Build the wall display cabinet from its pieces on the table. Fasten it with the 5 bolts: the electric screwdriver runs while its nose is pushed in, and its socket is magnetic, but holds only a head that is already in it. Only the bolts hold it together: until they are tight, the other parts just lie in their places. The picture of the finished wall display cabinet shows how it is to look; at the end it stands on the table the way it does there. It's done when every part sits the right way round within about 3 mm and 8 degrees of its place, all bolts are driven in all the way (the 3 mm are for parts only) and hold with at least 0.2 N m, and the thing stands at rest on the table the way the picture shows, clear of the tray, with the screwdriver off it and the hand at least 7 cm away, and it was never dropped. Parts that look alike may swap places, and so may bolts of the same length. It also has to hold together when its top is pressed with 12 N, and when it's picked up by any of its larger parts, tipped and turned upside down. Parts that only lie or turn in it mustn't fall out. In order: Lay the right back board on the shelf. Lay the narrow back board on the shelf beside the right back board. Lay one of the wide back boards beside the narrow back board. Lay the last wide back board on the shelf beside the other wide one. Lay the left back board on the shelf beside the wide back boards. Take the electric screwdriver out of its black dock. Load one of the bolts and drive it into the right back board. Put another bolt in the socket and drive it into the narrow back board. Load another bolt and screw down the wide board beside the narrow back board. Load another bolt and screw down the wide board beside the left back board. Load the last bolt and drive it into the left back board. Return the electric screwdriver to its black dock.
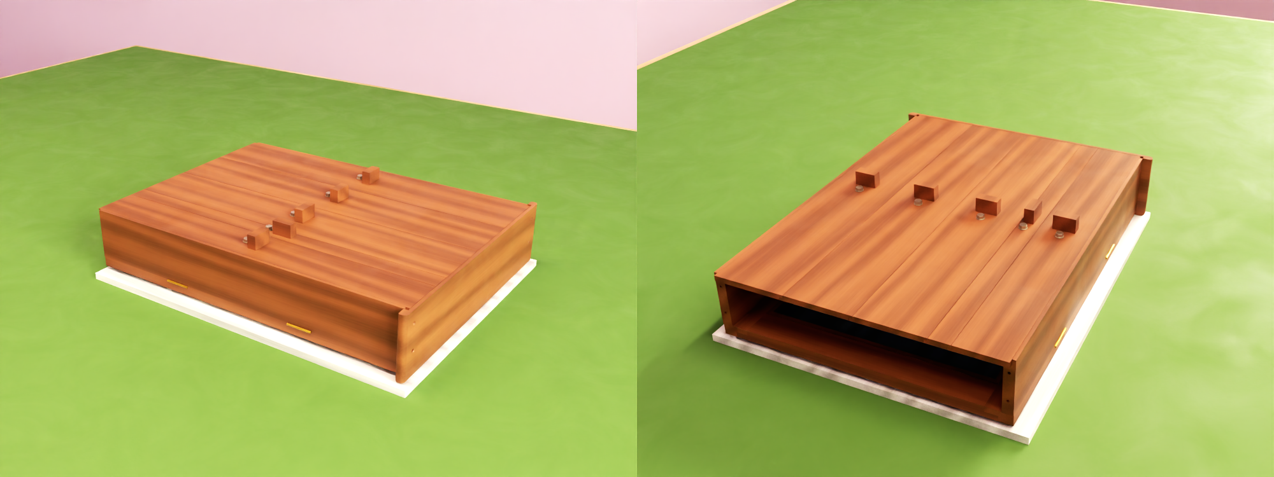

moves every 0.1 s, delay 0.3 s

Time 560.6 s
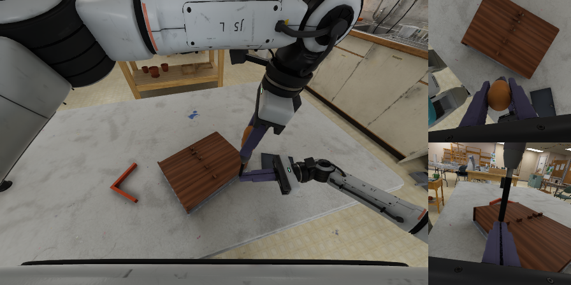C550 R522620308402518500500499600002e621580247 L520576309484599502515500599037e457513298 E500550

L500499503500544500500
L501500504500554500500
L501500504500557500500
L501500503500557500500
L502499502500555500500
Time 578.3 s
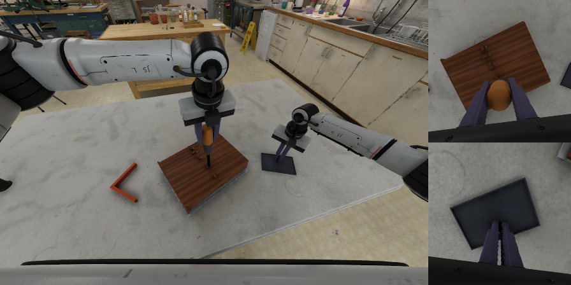C550 R575644345499600499422500563006e609564280 L492591328495599515594499535037e424525301 E500550

R498502488 L500506500
R499504493
R500505498499500500514
R499505500500500500507
R499503500500500500500 L500506500
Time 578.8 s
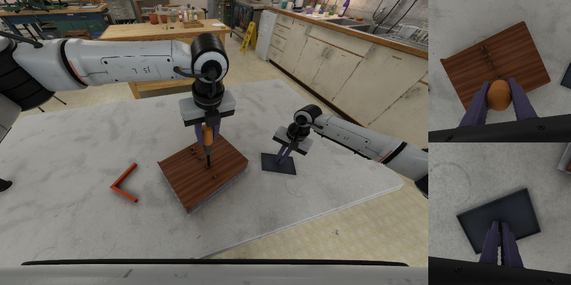C550 R574643340499600499422500563006e612564277 L492592328495599515594499535037e424525301 E500550

hold
L500506500
hold
hold
hold
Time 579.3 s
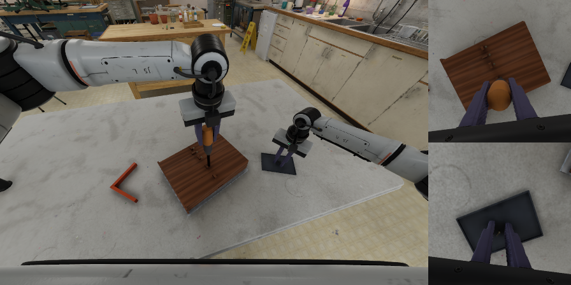C550 R574644340500600499422500563019e612564276 L492592328495599515594499535037e424525301 E500550

R500500500
hold
R501498500500500500509 L500506500
R503493501500503500500
R504489503501508499520
